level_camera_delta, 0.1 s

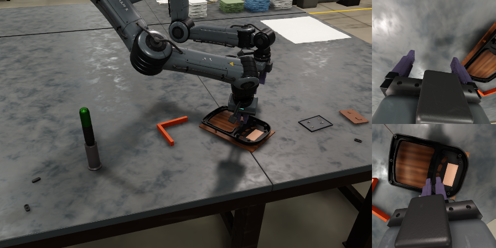R 211 671 1028, 13 89 43, 95 0 -30, 12. L 311 666 1278, 0 100 0, -50 0 -86, 94. Base. Camera 758, 0 56 83, 100 0 0

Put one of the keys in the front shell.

R498500497500500500497 L498501497 B501508514
